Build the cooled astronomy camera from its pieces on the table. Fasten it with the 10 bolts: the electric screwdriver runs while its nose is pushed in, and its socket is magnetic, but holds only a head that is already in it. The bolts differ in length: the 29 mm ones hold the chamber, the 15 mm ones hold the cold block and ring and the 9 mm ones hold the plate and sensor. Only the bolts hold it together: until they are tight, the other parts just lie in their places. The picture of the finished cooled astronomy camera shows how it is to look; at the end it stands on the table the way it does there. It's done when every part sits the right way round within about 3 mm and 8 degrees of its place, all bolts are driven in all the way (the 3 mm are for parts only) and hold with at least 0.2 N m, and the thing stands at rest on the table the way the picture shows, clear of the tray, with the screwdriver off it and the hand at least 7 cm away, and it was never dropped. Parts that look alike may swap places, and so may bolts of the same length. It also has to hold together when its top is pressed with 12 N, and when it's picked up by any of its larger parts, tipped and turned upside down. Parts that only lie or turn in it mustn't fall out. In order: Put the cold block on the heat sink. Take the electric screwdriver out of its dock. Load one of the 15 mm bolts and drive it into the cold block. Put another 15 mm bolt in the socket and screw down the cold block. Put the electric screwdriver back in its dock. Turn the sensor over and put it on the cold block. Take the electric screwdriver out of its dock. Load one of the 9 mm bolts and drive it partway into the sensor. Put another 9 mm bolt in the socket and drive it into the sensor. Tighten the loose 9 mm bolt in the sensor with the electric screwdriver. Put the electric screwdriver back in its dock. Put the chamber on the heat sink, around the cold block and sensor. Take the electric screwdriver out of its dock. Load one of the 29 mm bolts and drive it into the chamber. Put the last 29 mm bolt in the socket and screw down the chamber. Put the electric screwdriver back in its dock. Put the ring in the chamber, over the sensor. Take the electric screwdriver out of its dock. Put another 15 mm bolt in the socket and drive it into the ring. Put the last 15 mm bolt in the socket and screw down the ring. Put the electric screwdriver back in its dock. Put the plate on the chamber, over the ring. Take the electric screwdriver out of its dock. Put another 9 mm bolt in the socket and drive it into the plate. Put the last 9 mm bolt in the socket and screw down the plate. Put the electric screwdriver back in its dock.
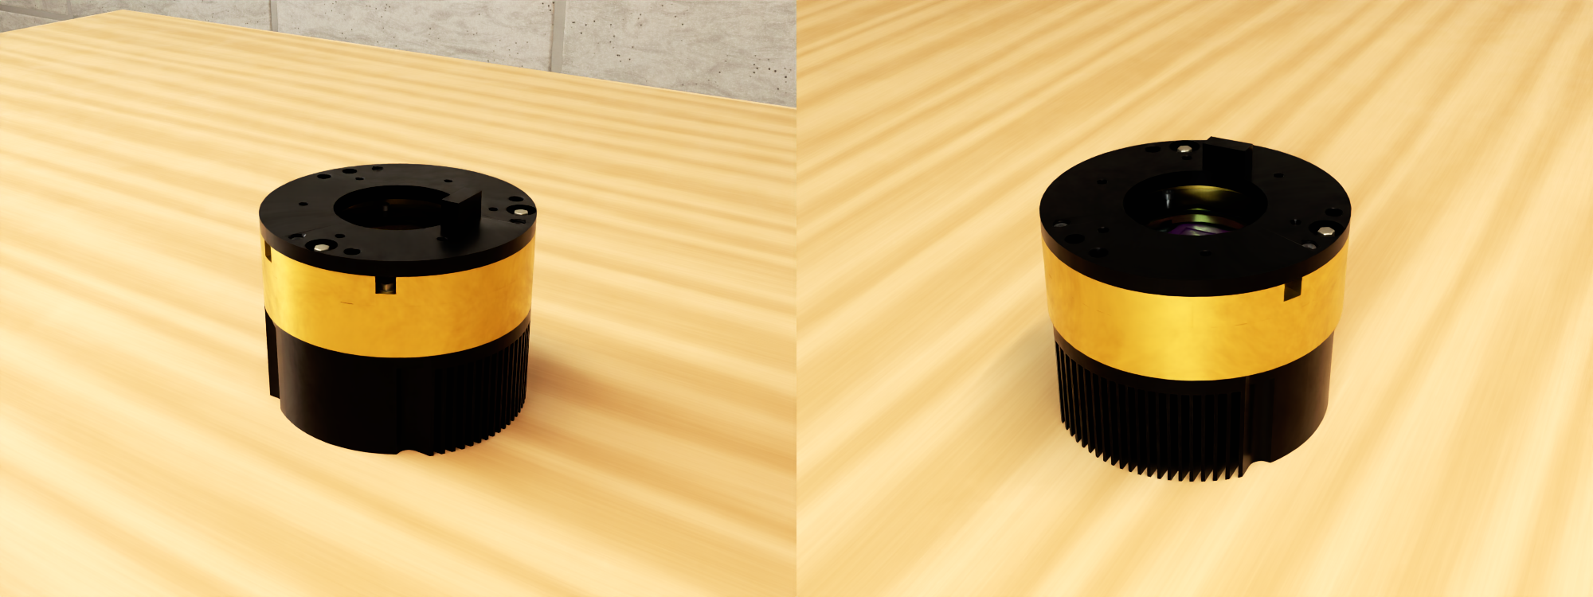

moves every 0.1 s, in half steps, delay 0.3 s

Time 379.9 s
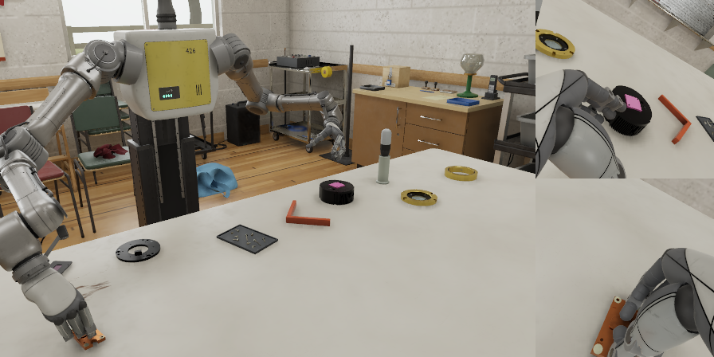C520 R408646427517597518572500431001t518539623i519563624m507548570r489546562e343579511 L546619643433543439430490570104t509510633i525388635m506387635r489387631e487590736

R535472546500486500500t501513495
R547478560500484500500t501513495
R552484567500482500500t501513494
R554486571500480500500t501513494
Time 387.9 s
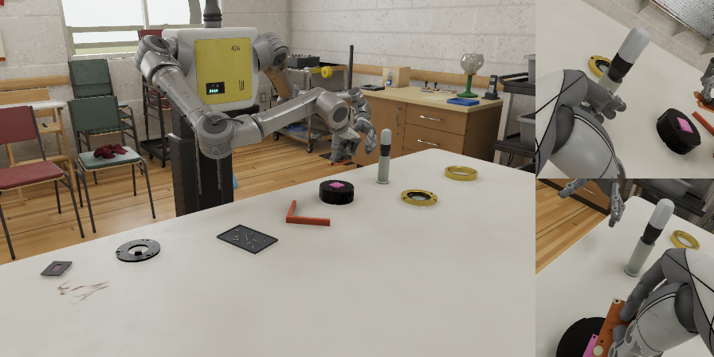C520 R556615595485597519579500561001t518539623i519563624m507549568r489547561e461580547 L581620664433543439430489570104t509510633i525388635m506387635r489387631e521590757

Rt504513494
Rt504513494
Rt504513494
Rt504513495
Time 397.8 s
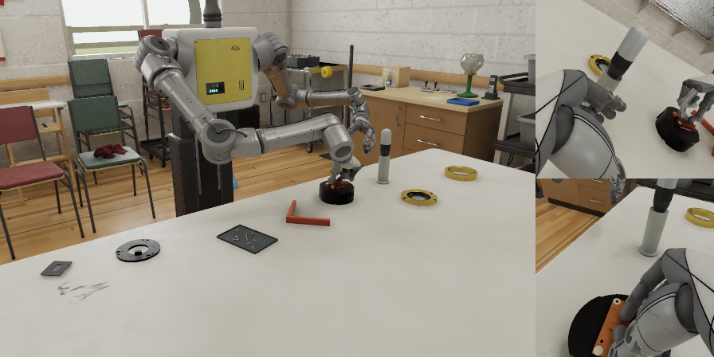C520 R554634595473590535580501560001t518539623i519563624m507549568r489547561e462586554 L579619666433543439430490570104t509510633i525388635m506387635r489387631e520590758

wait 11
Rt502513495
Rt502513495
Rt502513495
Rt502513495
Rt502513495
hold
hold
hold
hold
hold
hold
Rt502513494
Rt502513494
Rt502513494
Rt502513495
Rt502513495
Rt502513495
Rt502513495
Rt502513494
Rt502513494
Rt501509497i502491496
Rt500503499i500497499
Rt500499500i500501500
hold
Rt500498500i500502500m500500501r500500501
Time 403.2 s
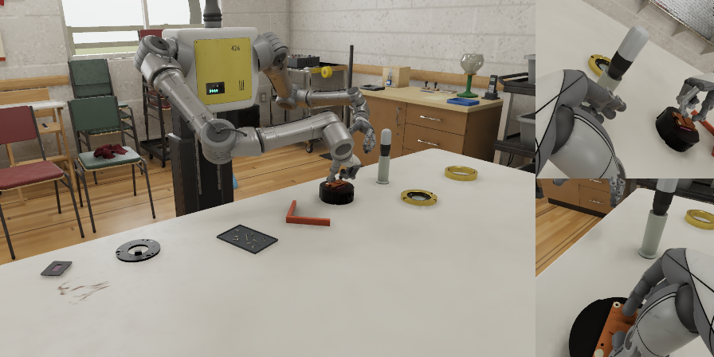C520 R554631595473590535580501560009t517532622i518569623m506547580r489543571e462586554 L579619666433543439430490570104t509510633i525388635m506387635r489387631e520590758

R498486500
R498494502
hold
hold
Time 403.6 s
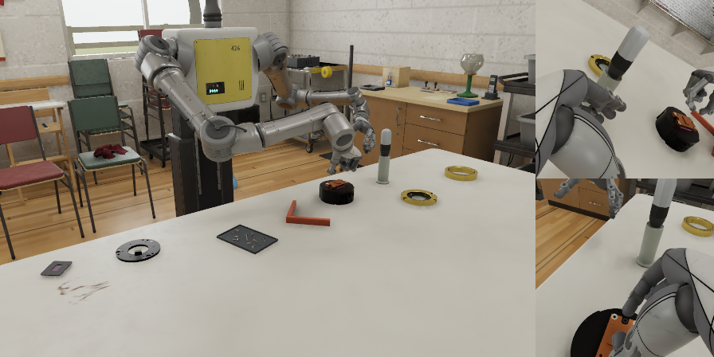C520 R555625595473590535580501560009t517532622i518569623m506547580r489543571e462583552 L579619666433543439430490570104t509510633i525388635m506387635r489387631e520590758

hold
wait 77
R490498496498504502500t500501500 L498498500499500494500t500497501i500503501m500503500r500504500
R482494487493510503500t500504499i500496499m500500499r500500499 L498496498500502486500t500496501i500502501m500501500
R467492475487520506500t500507498i501493497m500500497r500500497 L499492492502504476500t500488503i500506502m500504501r500505500
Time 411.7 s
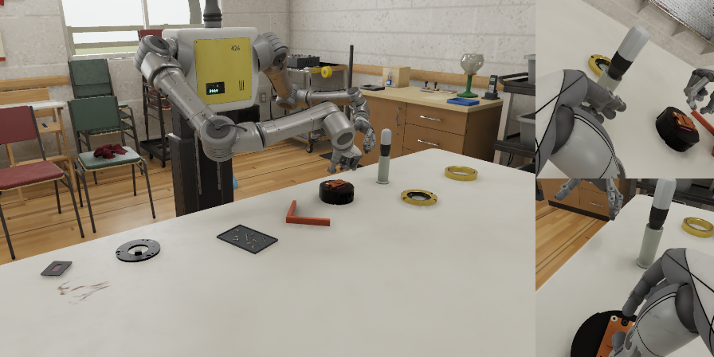C520 R555625595473590535580501560009t517532622i518569623m506547580r489543571e463583552 L579619666433543439430490570104t509510633i525388635m506387635r489387631e520590758

R451490462482532509500t501511496i502488495m500500496 L500490486504508462500t500477504i499512503m500507501
R437490448476542512500t501509498i502491497m500500497r500500497 L501490482504512450500t500479503r500503500
R424490440474550514500t500506499i501494499m500500497r500500497 L499490480503514440500t500475501i499513502m500508500
R421490435472552512500t499500501i499501502m500500497r500500497 L499490478504514436500t498489500i500506501m500503500r500502500
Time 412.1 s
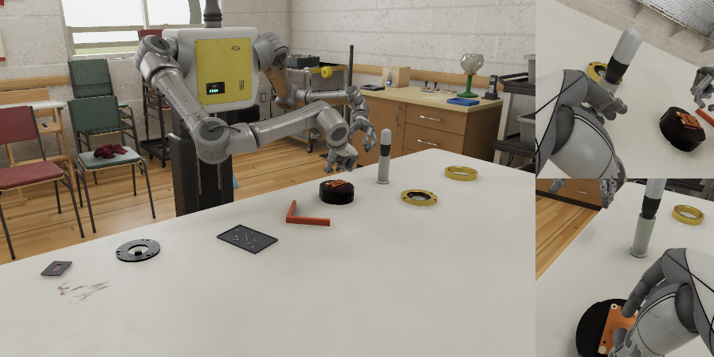C520 R549623590474591531588509547000t518539620i519563621m506547577r489544569e455584546 L580619664440555442431501573089t510499636i525395637m506392636r489392631e519590758

R419494435472552508500t498493503i498507504m500499504r500500504 L499490478504514434500t498488498i500507500m500504500r500502500
R419496433475550504500t499494503i499506504m500499504 L499490480504516434500t497498498i500502499r500503500
R417498433477548503500t499495502i499504502 L499492480504516434500t497493498i500505499m500504500r500503500
R415500432480546501500t500499500i500500501m500501502 L499492480504514434500t498513498i501504497m500514499r500517500
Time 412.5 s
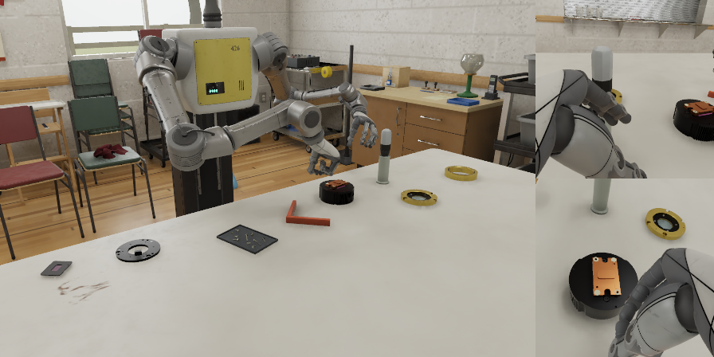C520 R535622578476594523597521513000t519543620i520559621m507547574r489544566e441585539 L582618660461576448443524579060t513478638i524406639m506398636r489394631e517592757

R417504433482542497500i500499500 L497494479504514436500t498513498i501501497m500509499r500513500
R417508433483540495500t500502499i500498499m500501502 L497496479504514436500t498514498i501497498m500505499r500508500
R419510433485538494500t500504499i500495498m500501500r500500499 L499496480504514434500t499510499i500493499m500495500r500497500
R419512433489536492500t500507498i501493496m500500497r500500497 L499496480506516434500t499504499i500497500m500498500r500498500
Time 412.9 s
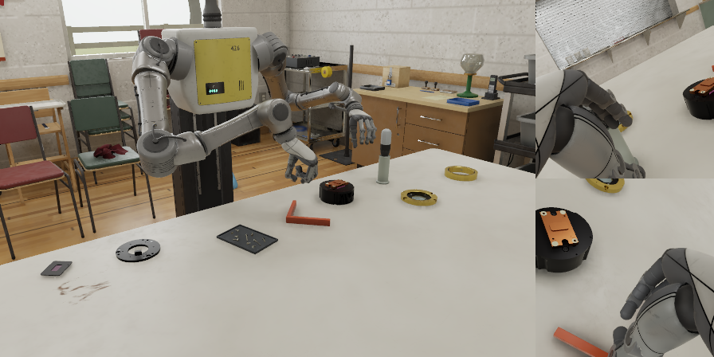C520 R518622563483597516595521475001t518537622i519564624m507546578r489544571e423588535 L584617656497589454470543585053t514479636i524413637m506408636r489405631e513596755

R418516431491532491500t501510497i502490495 L499498482506516436500m500499500e468518485
R416520430494530489500t500507498i501494497m500500497r500500497 L498500484504514436500t500498500i500501500r500503500
R415524432496528487500t500504499i501496499m500500497r500500497 L499500482504514434500t500492500i500505500m500503500r500502500
R417526435498526488500t500500501i500500502m500500497r500500497e394498528 L499502482504516434500t501486500i500508500m500504500r500503500
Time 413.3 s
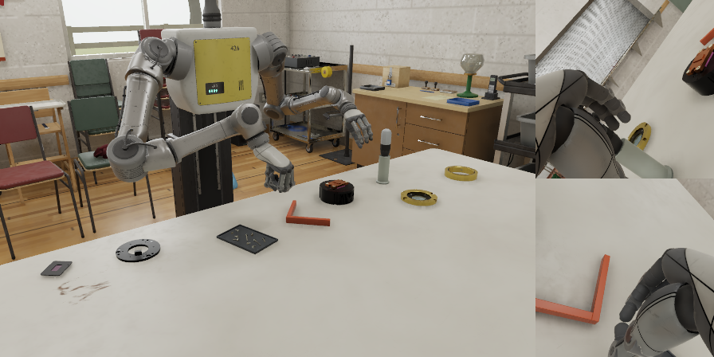C520 R502624549493599510585511449000t518542621i520559621m507547577r489544569e402592536 L586617652534583455502547588068t512491634i525407635m506407635r489406631e507599752

R419526437500526488500t499496502i499504503m500500505r500500504 L501504482504516434500t501483498i500510499m500506499r500501500
R419528435502524486500 L504504484504514434500t499504500i500499500m500501500
R421530433506522487500m500501506 L505502483504514434500i500495500
R425530436508520487500e422478531 L504502484506514438500e519478519
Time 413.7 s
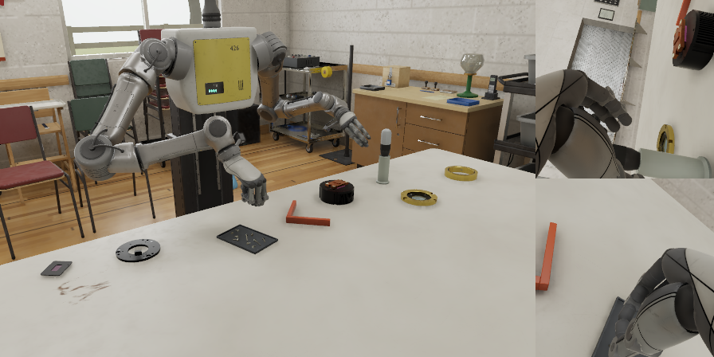C520 R483630532505599509572502430000t519544621i520558623m507546574r489543566e374592543 L587616647566556451536533587049t514479634i525415635m506411635r489410631e500601751

R434528443508518489500 L504504488505512444500
R446522455505516491500 L504504490503510456500t500501500
R462514470505512495500 L503502494503508470500
R478508484503506496500 L503500496503506482500
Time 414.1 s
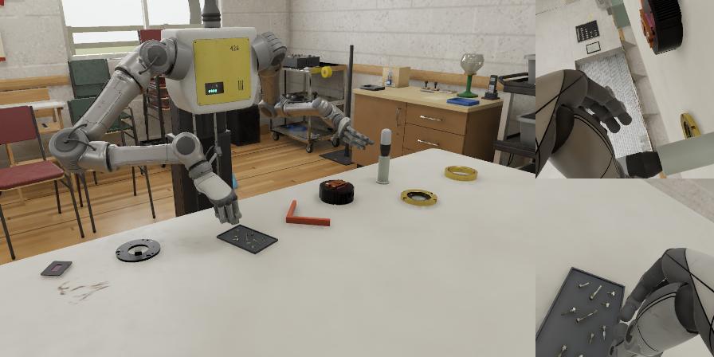C520 R469635520515598512562500421000t518541622i519562624m507547580r489544571e360589548 L589615643579528446553512584061t512487634i525411635m506411635r489410631e502598754

hold
hold
R500498502 L500498502500500500500
hold
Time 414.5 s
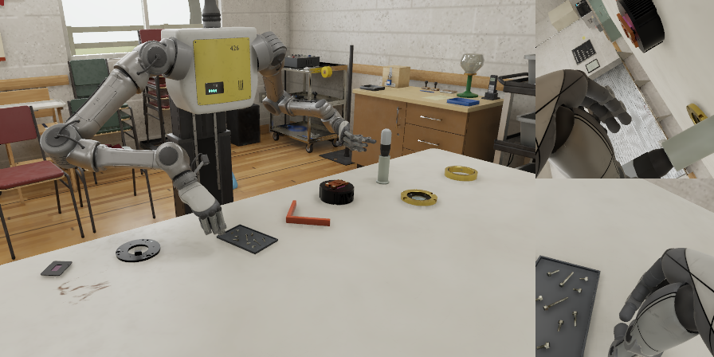C520 R463639514520597515557501418000t518541622i519562624m507547580r489544571e353587552 L589615642581513442558500581061t512488634i525410635m506411635r489410631e507595757

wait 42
L504500503500502500500
L510500502498508498500
L521498497498512498500
L530496490498514498500
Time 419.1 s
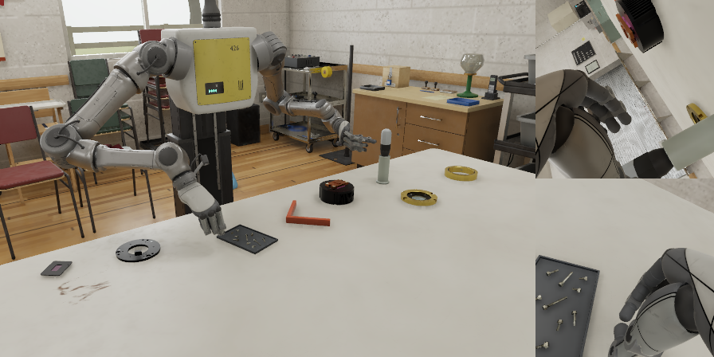C520 R463639514520597514556500417000t518541622i519562624m507547580r489544571e352587552 L589615642580513442559499581061t512488634i525410635m506411635r489410631e508594757

L533496485500512500500
L533498483500508500500
L531498481
L528496478e539504486
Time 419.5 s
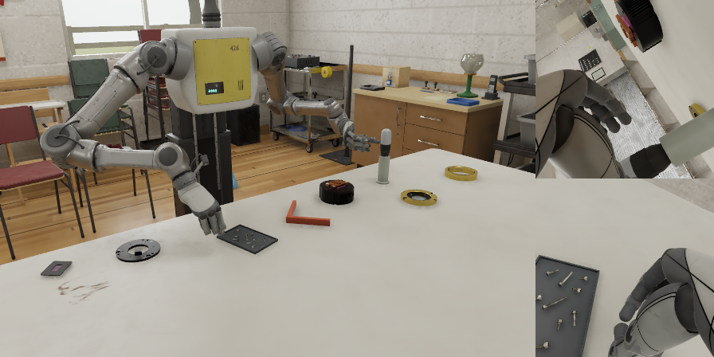C520 R463639514520597514556500417000t518541622i519562624m507547580r489544571e352587552 L594615640575511435565499576061t512488634i525410635m506411635r489410631e515597754

L521496481t501496500i500504500m500504500r500504500
L516498486t501495500i500505500m500505500r500505500
L509500493i500505500m500505500r500505500
Lt501496500i500505500m500505500r500505500
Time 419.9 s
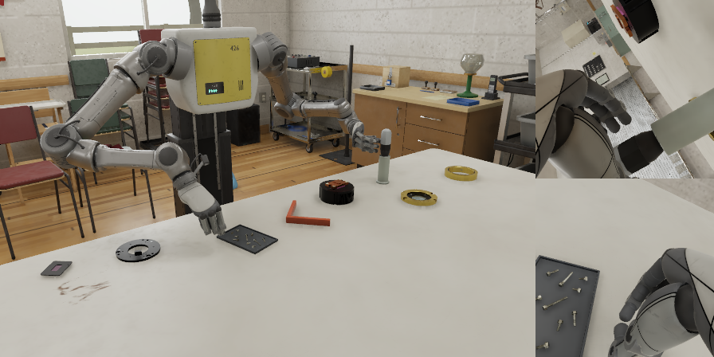C520 R463638514520597514556500417000t518541622i519562624m507547580r489544571e352587552 L600615635574511433567499574061t512488634i525410635m506411635r489410631e521598751

L500498502t501496500i500505500m500505500r500505500
Li500505500m500505500r500505500
Lt501496500i500505500m500505500r500505500
Lt501496500i500505500m500505500r500505500
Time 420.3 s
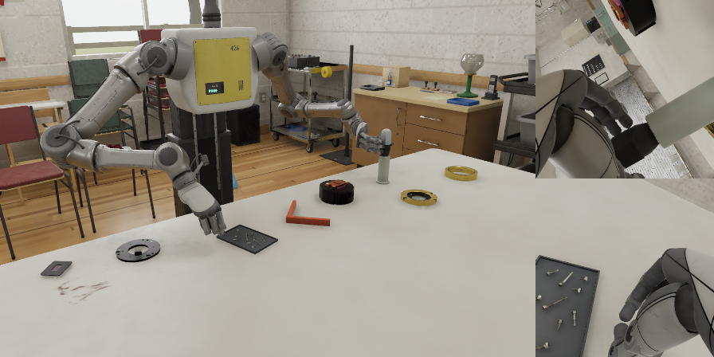C520 R463639514520597514556500417000t518541622i519562624m507547580r489544571e352587552 L603615633574511433567499574049t513482634i525417635m506417635r489416631e524598749

Lt501496500i500505500m500505500r500505500
Lt501496500i500505500m500505500r500505500
Lt501496500i500505500m500505500r500505500
Lt501496500i500499500m500499500r500505500
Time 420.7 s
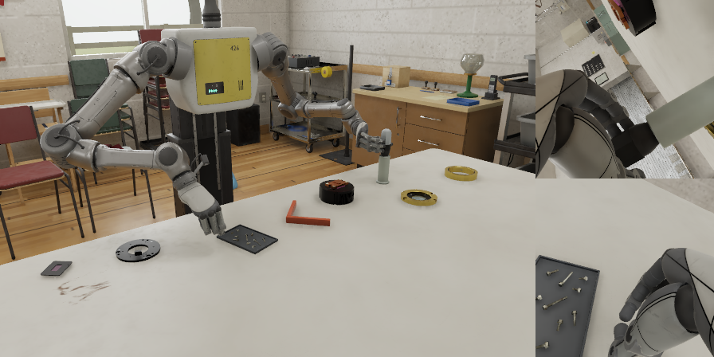C520 R463639514520597514556500417000t518541622i519562624m507547580r489544571e352587552 L603615633574511434567499574040t514478634i525422635m506423635r489422631e524598749

Lt501496500m500498500r500505500
Lt500495499i500505499m500503499r500505500
Lt501484496i499512497m500508498r500503499
Lt502473491i499518495m500511497r500505498
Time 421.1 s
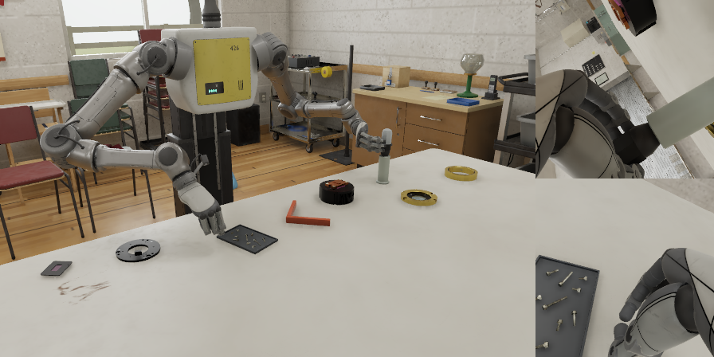C520 R463639514520597514556500417000t518541622i519562624m507547580r489544571e352587552 L603615633574511433567499574032t514474634i525426636m506427636r489428631e524598749

Lt503470490i498518495r500506498
Lt503470490m500509497r500505499
Lt503470490
Lt503471490
